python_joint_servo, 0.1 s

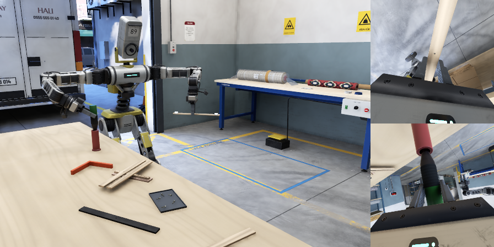R joints 85 93 -97 91 151 -63 93, 417 -395 958, 40 76 -52, -89 46 0, 37. L joints 89 59 -96 106 88 -84 -91, 431 271 882, 0 0 -100, 67 -74 0, 26. Torso joints 371. Base. Camera 1998 -976 1306, -78 58 -24, 60 80 -1
right.servo_j([1.492, 1.627, -1.693, 1.584, 2.636, -1.095, 1.622])
right.gripper.move(0.037)
left.servo_j([1.557, 1.031, -1.668, 1.845, 1.536, -1.463, -1.586])
left.gripper.move(0.026)
torso.move(0.371)
base.move(0.000, 0.000, 0.000)

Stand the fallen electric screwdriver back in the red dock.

right.servo_j([1.482, 1.622, -1.702, 1.575, 2.653, -1.092, 1.601])
right.gripper.move(0.000)
left.servo_j([1.557, 1.033, -1.668, 1.846, 1.536, -1.462, -1.586])
left.gripper.move(0.016)
